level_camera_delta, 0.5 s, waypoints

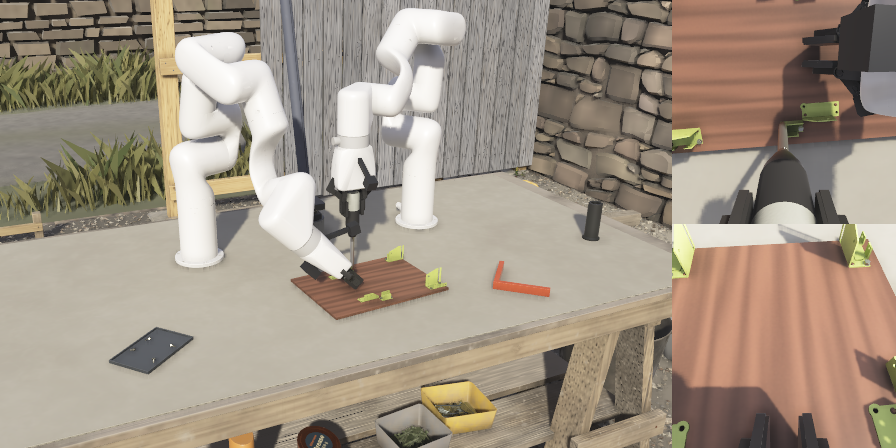R 41 729 1544, 65 70 30, 42 0 -91, 16. L 45 585 1647, 0 100 -1, -91 0 -42, 34. Camera 765, 0 36 93, 100 -1 0

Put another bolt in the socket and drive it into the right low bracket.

R498493501500500501500 L500469492501500500486
